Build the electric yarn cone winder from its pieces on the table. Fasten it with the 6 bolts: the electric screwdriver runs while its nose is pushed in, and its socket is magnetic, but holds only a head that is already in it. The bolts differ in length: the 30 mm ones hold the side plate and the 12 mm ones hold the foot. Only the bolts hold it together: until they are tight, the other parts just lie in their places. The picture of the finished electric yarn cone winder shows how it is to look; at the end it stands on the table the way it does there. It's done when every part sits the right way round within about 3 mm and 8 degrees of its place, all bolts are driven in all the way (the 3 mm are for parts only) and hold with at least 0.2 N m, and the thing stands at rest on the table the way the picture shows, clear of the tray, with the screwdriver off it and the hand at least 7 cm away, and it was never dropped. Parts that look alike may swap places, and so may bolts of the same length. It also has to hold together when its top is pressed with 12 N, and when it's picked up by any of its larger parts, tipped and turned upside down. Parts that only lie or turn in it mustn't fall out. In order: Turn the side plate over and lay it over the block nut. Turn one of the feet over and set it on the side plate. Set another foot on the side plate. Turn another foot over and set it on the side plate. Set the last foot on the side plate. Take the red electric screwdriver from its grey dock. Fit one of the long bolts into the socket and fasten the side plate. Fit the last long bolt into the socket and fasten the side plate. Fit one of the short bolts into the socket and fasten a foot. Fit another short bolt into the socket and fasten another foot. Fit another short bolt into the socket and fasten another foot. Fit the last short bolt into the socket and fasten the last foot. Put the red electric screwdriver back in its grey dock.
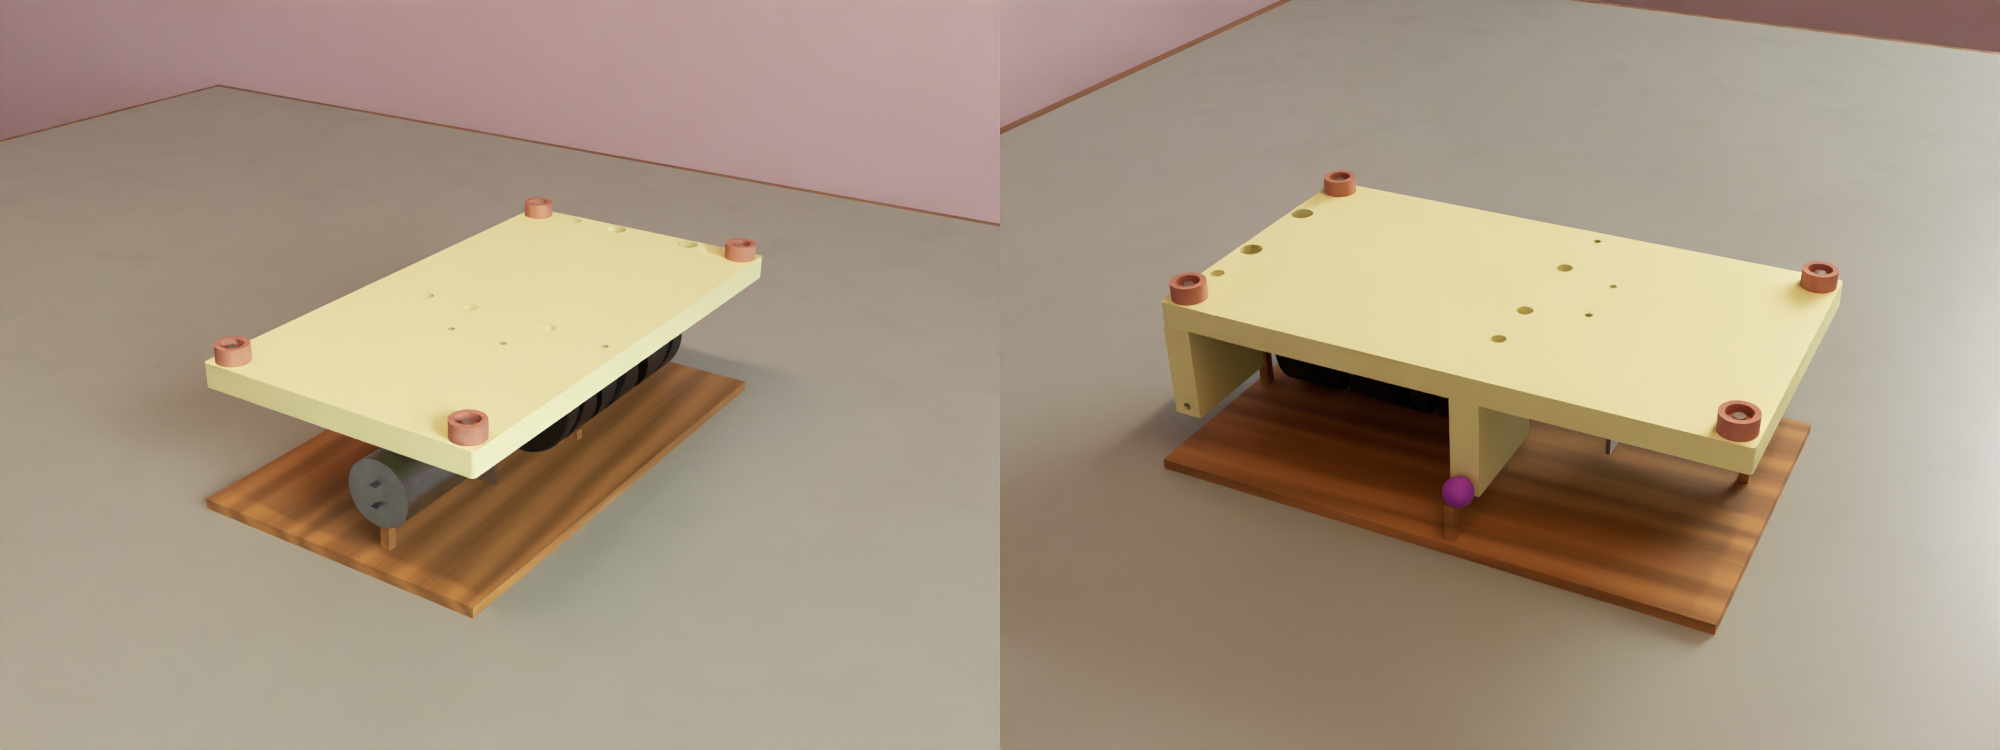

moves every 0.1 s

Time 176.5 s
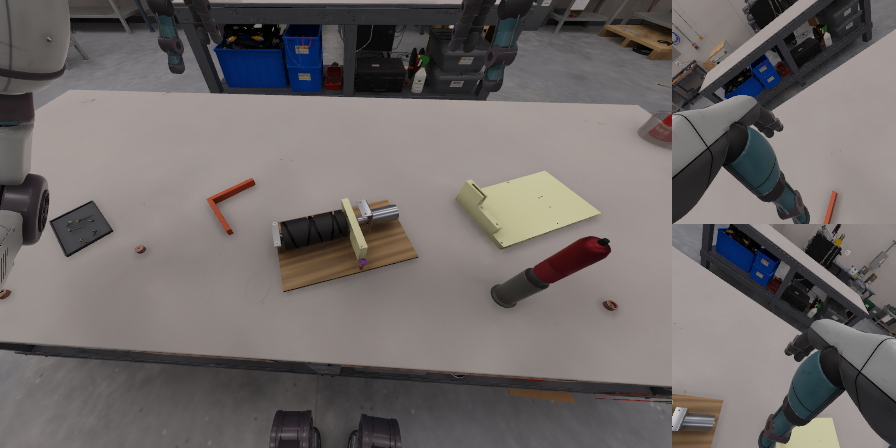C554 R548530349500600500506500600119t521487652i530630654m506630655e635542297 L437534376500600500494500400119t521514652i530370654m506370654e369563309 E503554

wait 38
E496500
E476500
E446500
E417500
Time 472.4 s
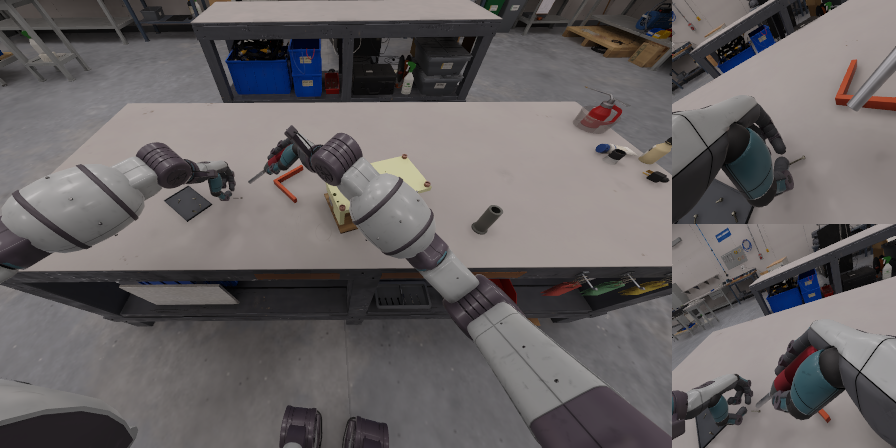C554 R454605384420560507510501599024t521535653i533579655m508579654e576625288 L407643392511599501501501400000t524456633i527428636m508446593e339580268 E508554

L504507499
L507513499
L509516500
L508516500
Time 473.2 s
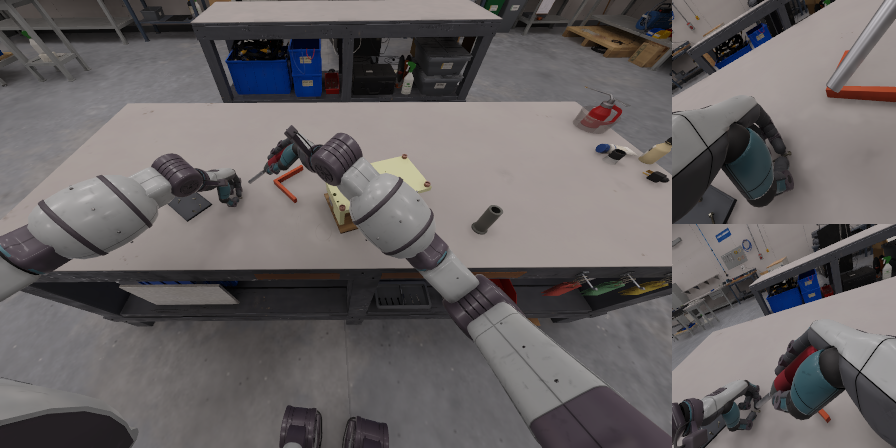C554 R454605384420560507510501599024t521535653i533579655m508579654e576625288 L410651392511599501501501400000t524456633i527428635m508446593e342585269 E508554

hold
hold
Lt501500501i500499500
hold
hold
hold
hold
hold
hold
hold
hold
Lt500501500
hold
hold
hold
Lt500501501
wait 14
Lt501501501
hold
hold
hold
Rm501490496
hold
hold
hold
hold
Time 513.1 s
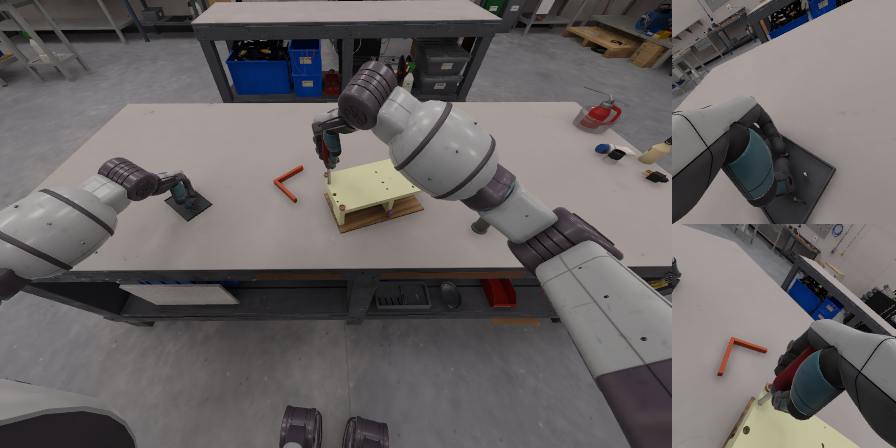C554 R493602387496600506458493590023t521535653i534578655m509579654e600590307 L371650391509599505536502407001t524457633i527426635m509446593e338589254 E508554

hold
Re474540488
hold
hold
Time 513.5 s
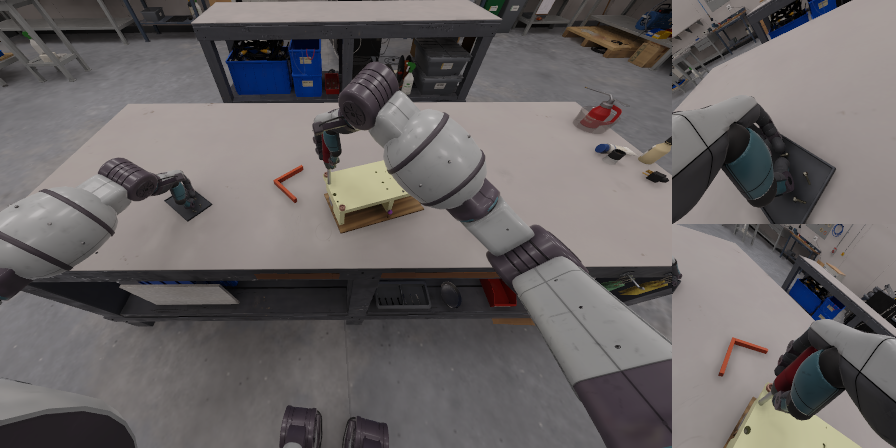C554 R493602387496600506458493590023t520535653i534578655m509579654e593600304 L371650391509599505536502407001t524457633i527426635m509446593e338589254 E508554

R501504501t504527492m499489496 Lt500498500i500503500
Lt501495500i501505500
hold
Lt500496500i500505500
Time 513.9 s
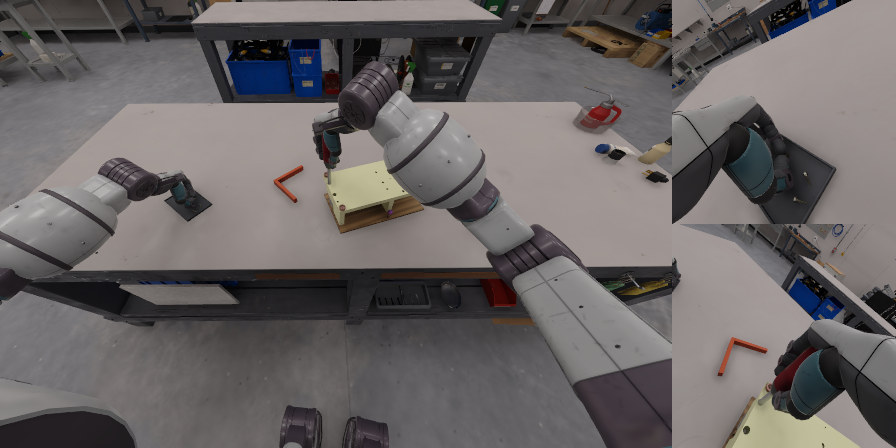C554 R493602387496600506458493590023t521535653i534578655m508578654e593600304 L371650391509599505536502407000t524453633i528430635m509446593e338589254 E508554

Lt500497500i500505500
L500501500t500497500
Lt500496500
Rt503527491 Lt500499499i500502499m500500499
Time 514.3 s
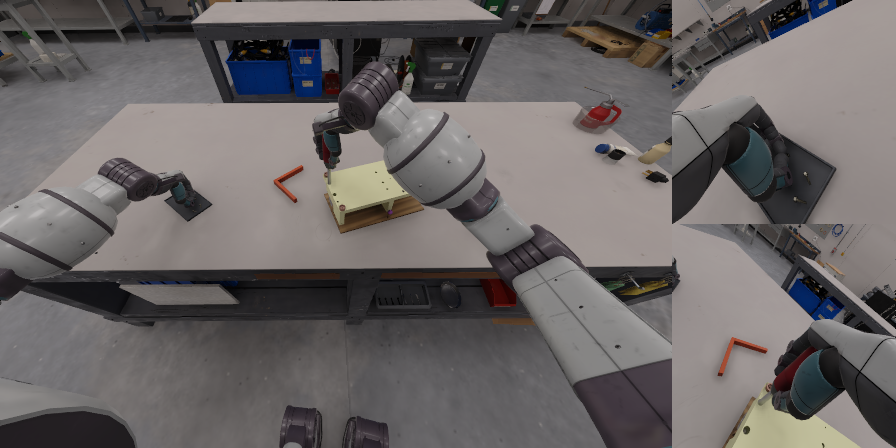C554 R493602387496600506458493590023t521535653i534578655m508578654e593600304 L371650391509599505536502407000t524450633i528434636m509446593e338589254 E508554

L500502501t501497498i501504498m500500496
R500505501 Lt501498498m500501496
Lm500501496
Rt502527492 L500501500m500500496
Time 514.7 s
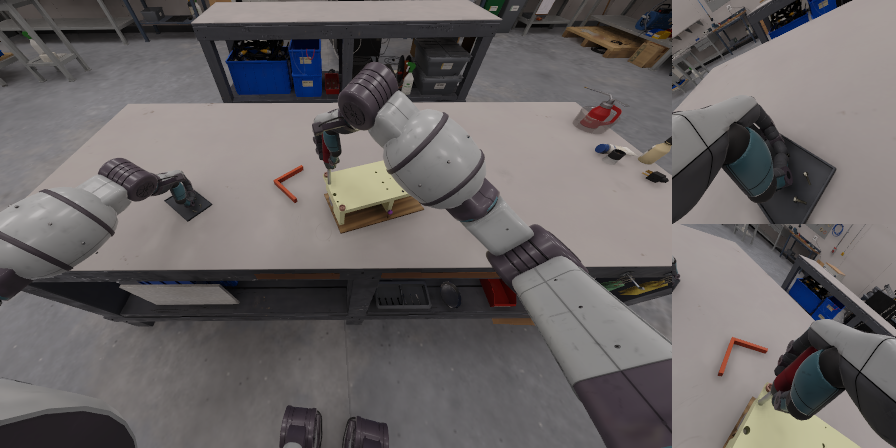C554 R493602387496600506458493590023t521534653i534578655m508578654e593600304 L370650391509599505536502407000t524450633i528435635m509447589e338589254 E508554

hold
R501505500 Lm500499497
Lm500499498
hold
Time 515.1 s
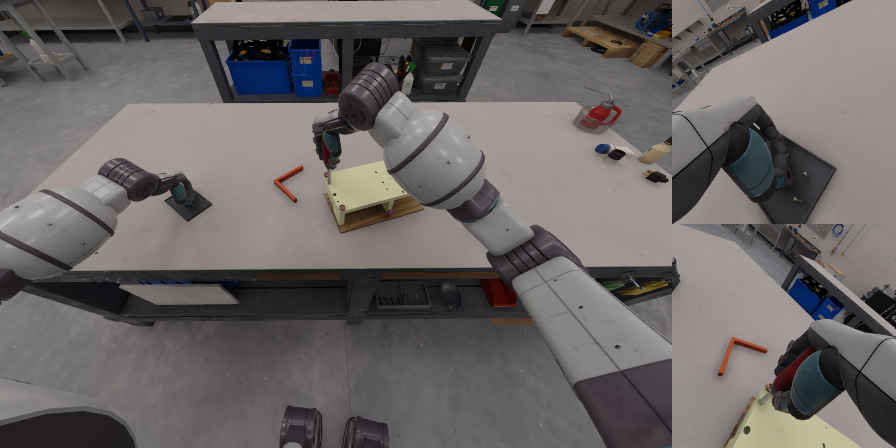C554 R493602387496600506458493590023t520534653i534578655m508578654e593600304 L370650390509599505536502407000t524450633i528435635m509445585e338589254 E508554

Lm500500499
L500501501
Rt503527491
hold
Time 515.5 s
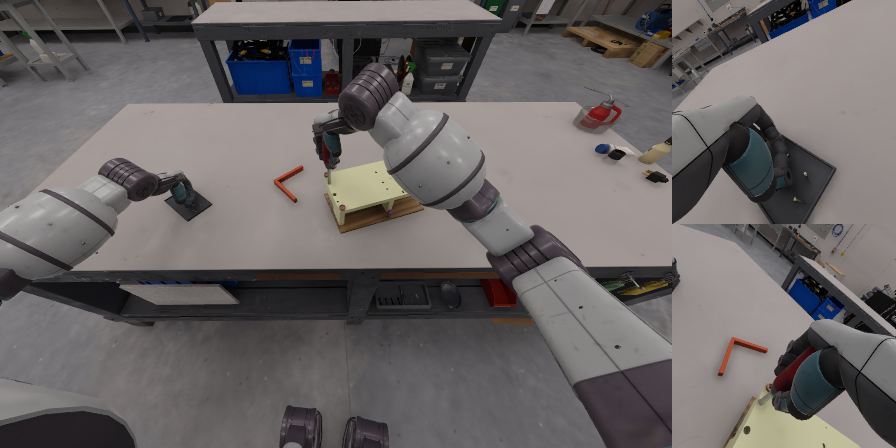C554 R493602387496600506458493590023t520534653i534578655m508578654e593600304 L370650391509599505536502407000t524450633i528435635m509445584e338589254 E508554

hold
R500505501 Le514528494
L500500501500500499500t500498499
L501499500m500500499
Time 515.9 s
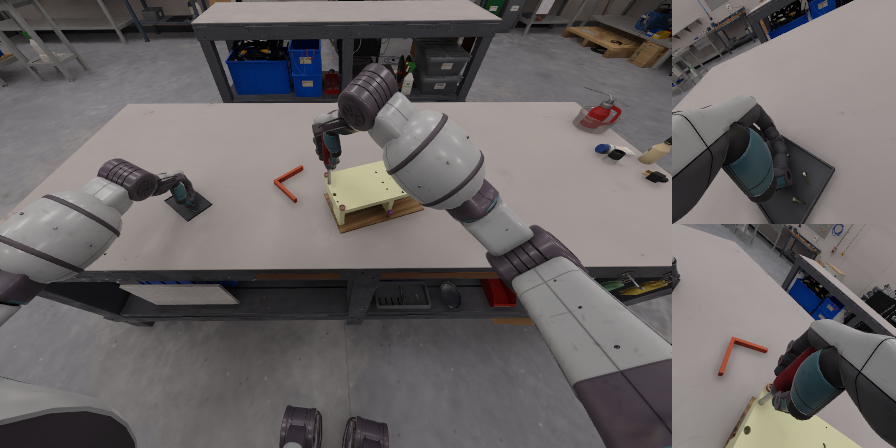C554 R493603387496600506458493590023t520534653i534578655m508578654e593600304 L371650391510599506536502407000t524450632i528435635m509446584e342596252 E508554

R501504500 L500492502
L509490501501501497500m500500498
L518488500502501494500
L527490498502502492500m500499498
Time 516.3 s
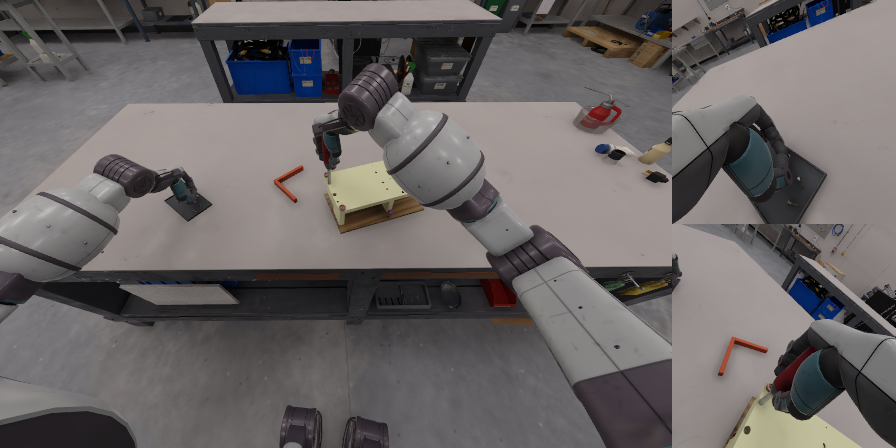C554 R493603387496600506458493590023t520535653i534578655m508578654e593600304 L376646391515599507536501407000t524450632i528435635m509445582e342596252 E508554

R501505500m500490496 L531491497503502490500i500502499
L533492496503502488500
L534492495504501486500t500498500
L534492495504501484500m500500501
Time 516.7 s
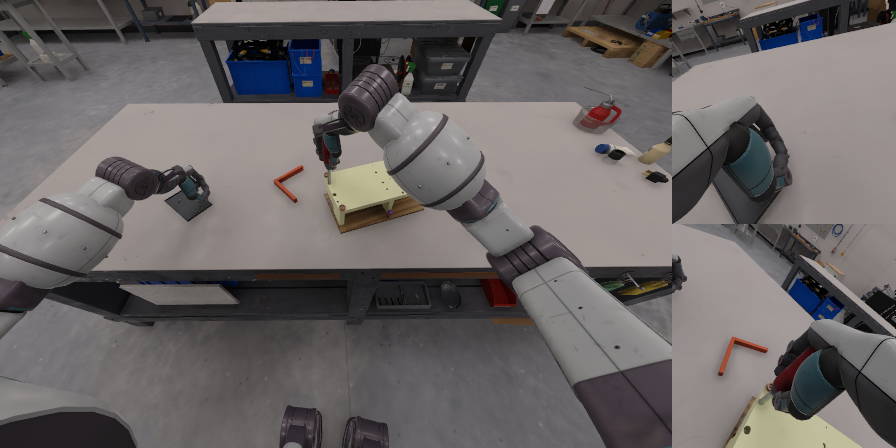C554 R493603387496600506458493590023t520535653i534578655m509578654e593600304 L390642389532594511534500406000t524450633i528435635m509444581e343600249 E508554

L534495496504501483500
L534497498504502481500
L535500498505502481500
R500505501 L532501498505501481500
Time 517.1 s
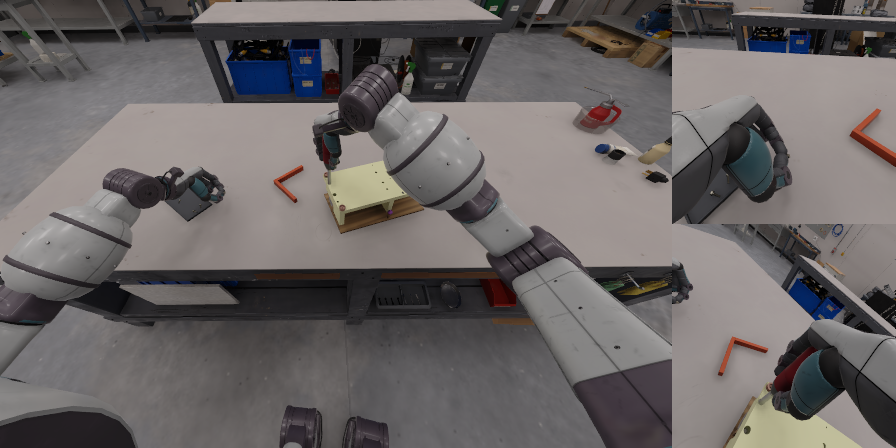C554 R493603387496600506458493590023t520535653i534578655m509578654e593600303 L405640388554583516531498405000t524450633i528435635m509445582e348607245 E508554

L529502497504501482500
Rt502527491 L521501498503501486500
L514502499502500491500
Rt507527492 L507502500501500495500
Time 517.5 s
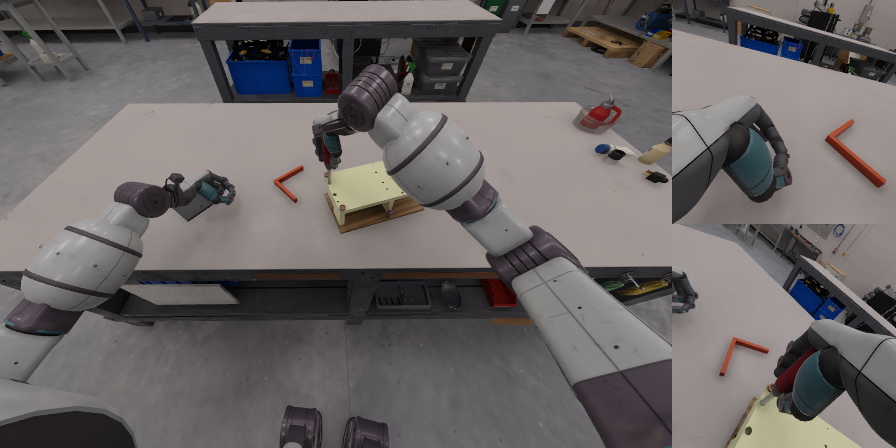C554 R493603387495600506457493590022t513535652i534575654m509580654e593600304 L413640387567572518530496405000t524450633i528435635m509445582e353614242 E508554

R503505501t511527492m499488495
Rt509527492 Li501503498m500501501
hold
Rm500490496
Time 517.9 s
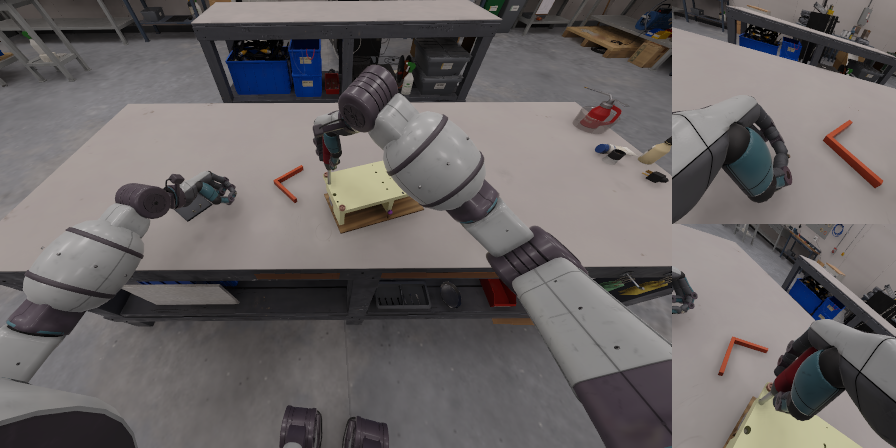C554 R493603387496600506458493590023t519534653i534577655m509578654e593600303 L413640387568571518530496405000t524450633i528435635m509445583e353615242 E508554

hold
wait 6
Rt506528491
hold
hold
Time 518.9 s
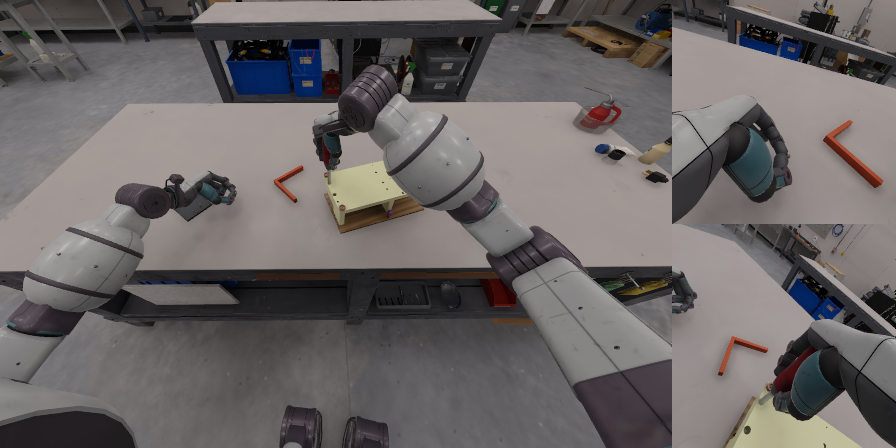C554 R493603387496600506458493590023t519534653i534577655m509578654e593600303 L413640387568571518530496405000t524450633i528435635m509446583e353615242 E508554

Ri497486495
hold
hold
Rt506527492
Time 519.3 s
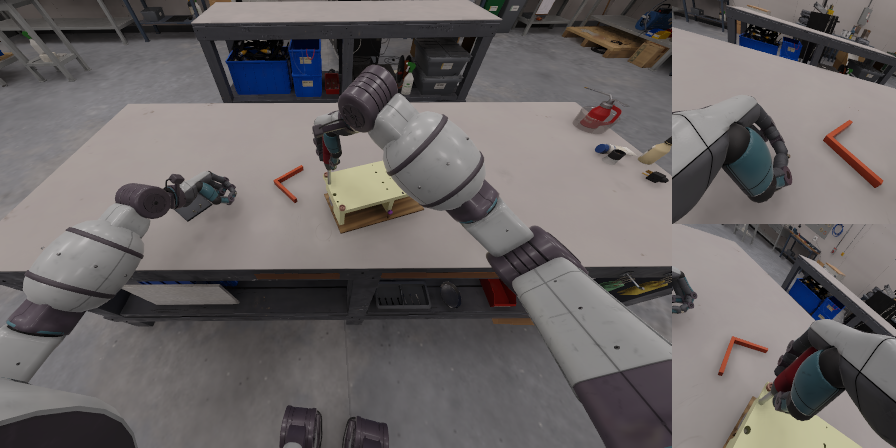C554 R493603387496600506458493590023t519534653i534577655m509578654e593600303 L413640387568571518530496405000t524450633i528435635m509446583e353615242 E508554

hold
hold
hold
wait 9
Lt501499500
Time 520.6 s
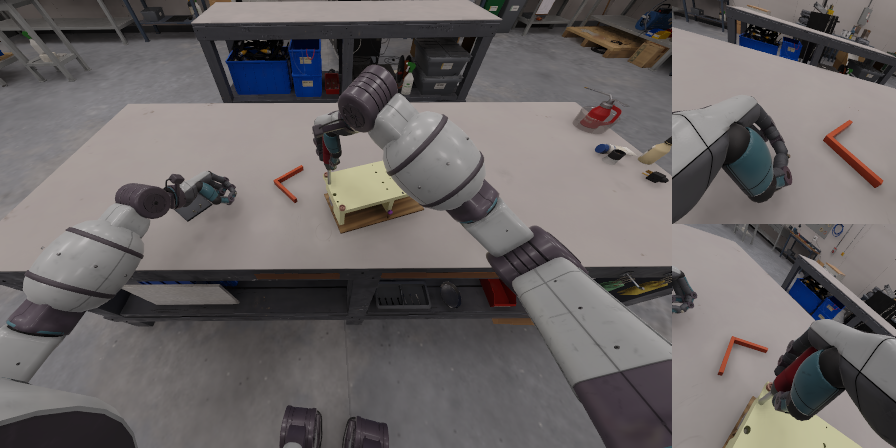C554 R493603387496600506458493590023t520534653i534578655m509578654e593600304 L413640387568571518530496405000t524450633i528435635m509446583e353615242 E508554

hold
hold
Lt501498499
hold
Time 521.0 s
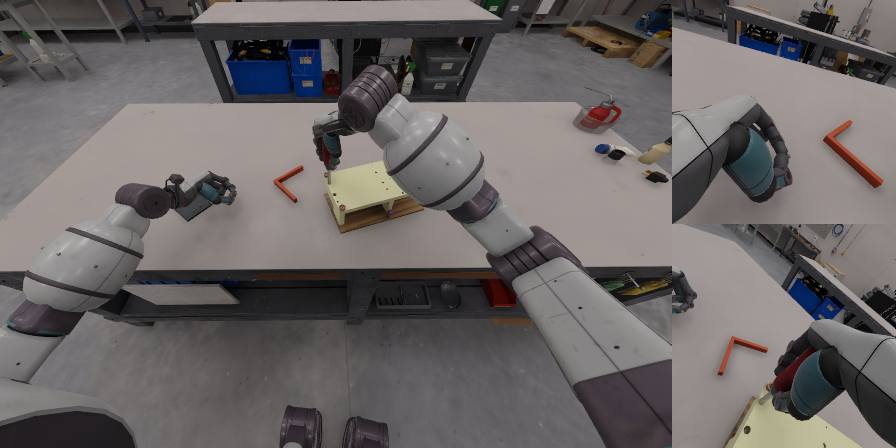C554 R493603387496600506458493590023t520534653i534578655m509578654e593600304 L413640387568571518530496405000t524450633i528435635m509446583e353615242 E508554

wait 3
Rt506528491
hold
hold
Rm499491497
hold
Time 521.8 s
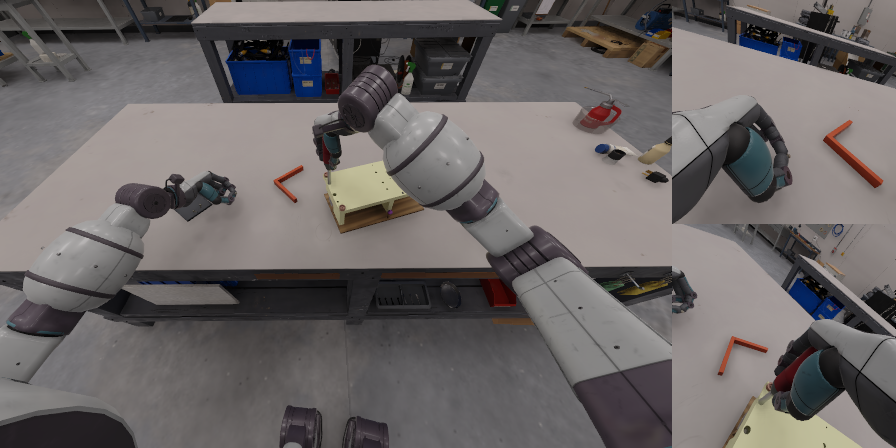C554 R493603387496600506458493590023t520534653i534578655m509578654e593600304 L413640387568571518530496405000t524450633i528435635m509446583e353615242 E508554

hold
R500501500
R500497500
R501487500
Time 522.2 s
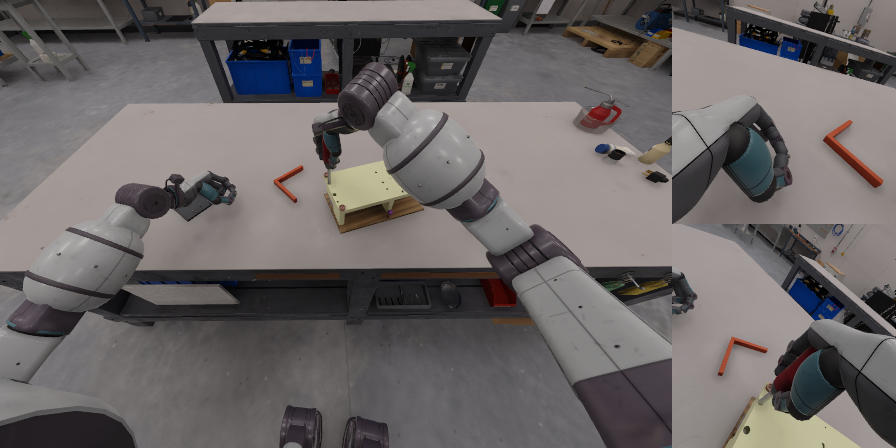C554 R493602387496600506458493590023t520534653i534578655m508578654e593600304 L413640387568571518530496405000t524450633i528435635m509446583e353615241 E508554

R501477500
R495466500499501503500 L500499500
R487467500496502507500t504528491
R475475504492502514500
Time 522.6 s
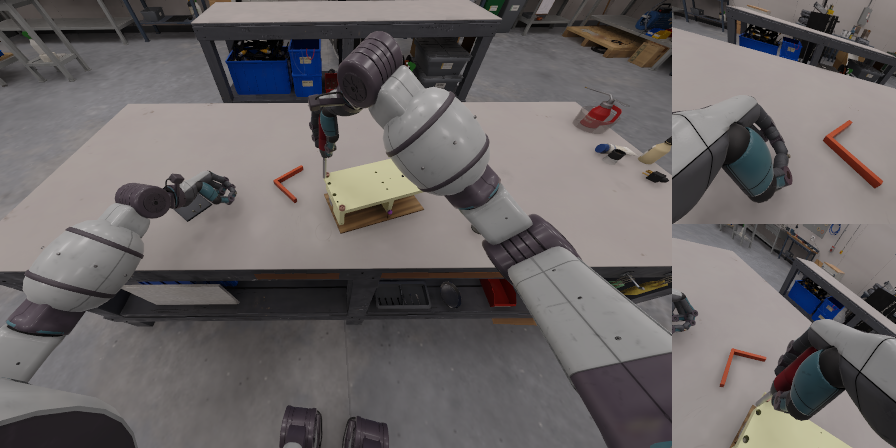C554 R490590387490599503460493591023t521534653i534578655m508578654e590596308 L413640387568571518530496405000t524450633i528435635m509446583e353615242 E508554

R466485507489503518500
R459497509488505521500e470513504
R457505510488508522500e479509502
R460514509489510521500t503528491e483514496
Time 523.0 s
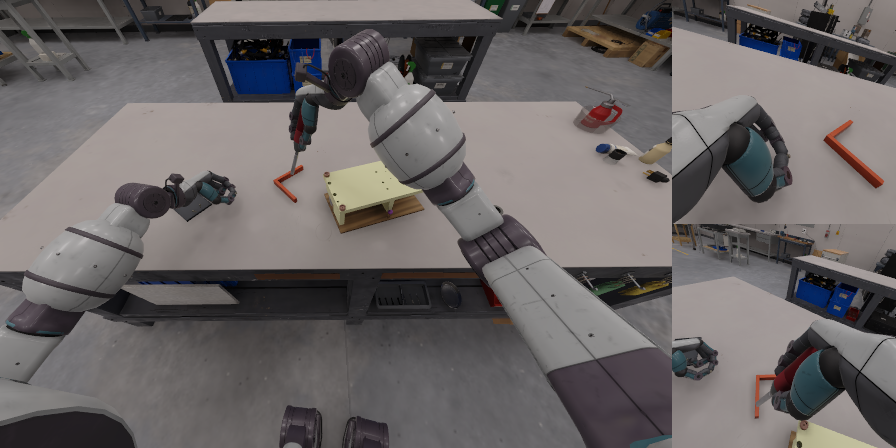C554 R472589390461592488468499595023t521534653i534578655m508578654e580599309 L413640387568571518530496405000t524450633i528435635m509446583e353615241 E508554

R462521508490512521500e490515492
R463530504491514520500e489525486
R465535502492515519500
R466540501493515517500
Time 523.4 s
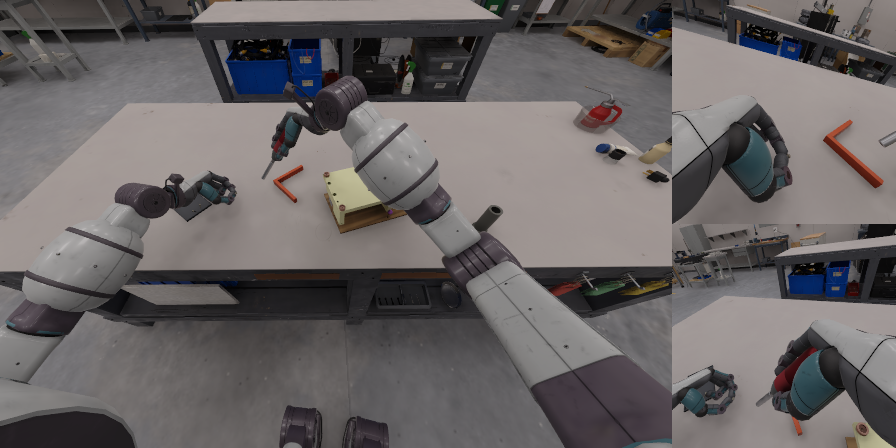C554 R457601392436576487486506599023t520534653i534578655m508578654e573608305 L413640387568571518530496405000t524450633i528435635m509446583e353615241 E508554

R467540502494515516500
R468536501495511511500
R471531498497507507500
R477522497
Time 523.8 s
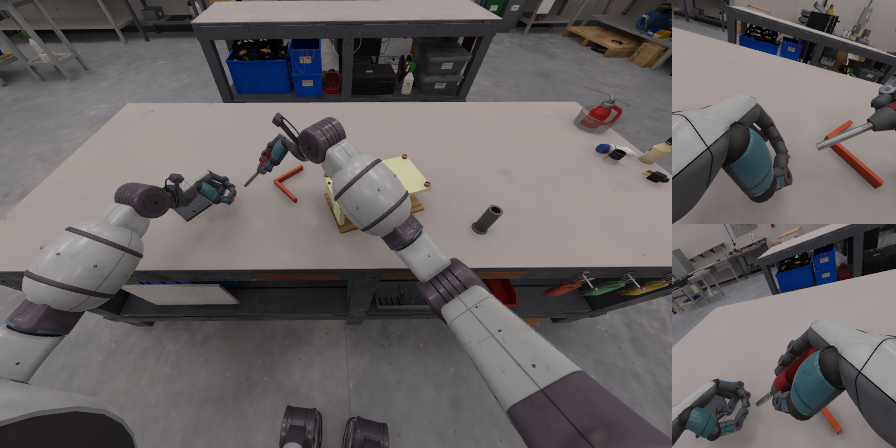C554 R444614393425565491498511599023t520534653i534578655m508578654e562621296 L413640387568571518530496405000t524450633i528435635m509446583e353614241 E508554

R485516497
R492507498
Re501500500
hold
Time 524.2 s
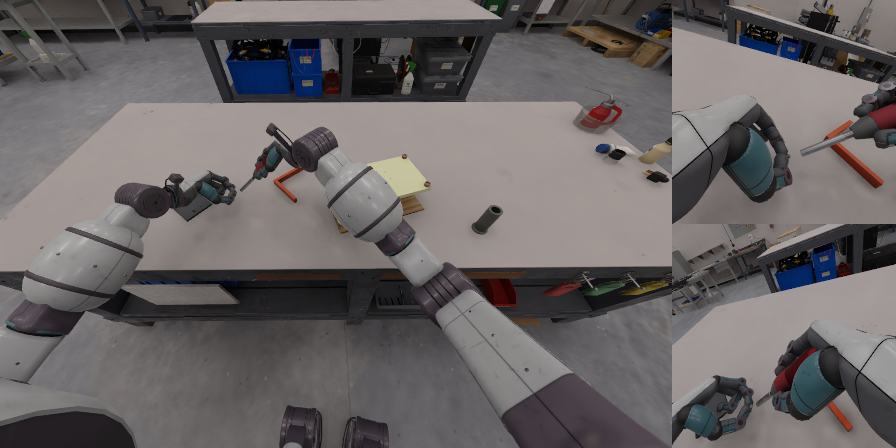C554 R441617392425565492498511599023t520534653i534578655m508578654e559623295 L413640387568571518530496405000t524450633i528435635m509446583e353614241 E508554

hold
hold
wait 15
Rt503527491
L502500500499499502500
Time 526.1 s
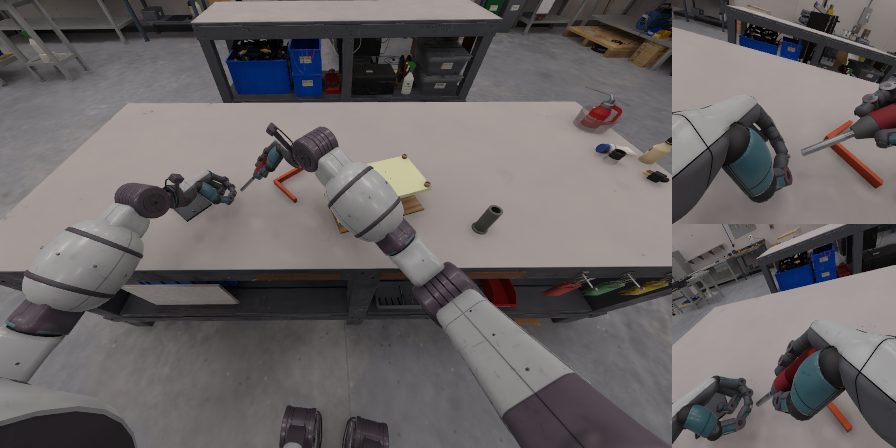C554 R441617392425565492498511599023t520534653i534578655m508578654e559623295 L413640387568571518530496405000t524450633i528435635m509446583e353615241 E508554

L505500501498498503500m500500501
L508499502497497504500
L509498503496497505500
L508496503497498504500m500500501
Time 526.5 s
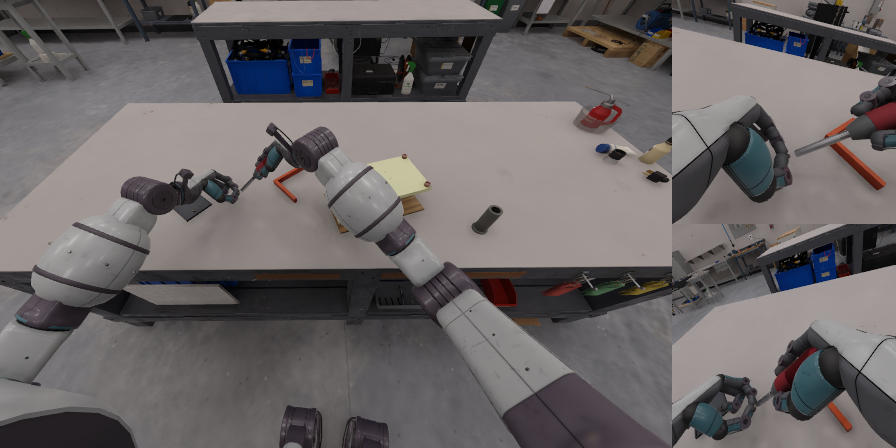C554 R441617392425565492498511599023t519535653i534578655m508578654e559623295 L416640388563576517534493406000t524450633i528435635m509446584e354615244 E508554

L506495502
L503496501
L502497501
L502498500
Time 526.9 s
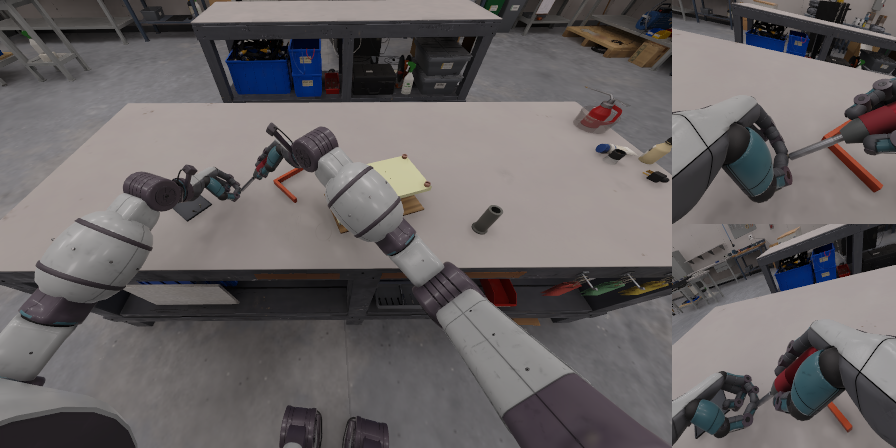C554 R441617392425565492498511599023t519535653i534578655m508578654e559623295 L417639388562576517534493406000t524450633i528435635m509446585e355615246 E508554

L502499499
hold
L502500499
L502500500
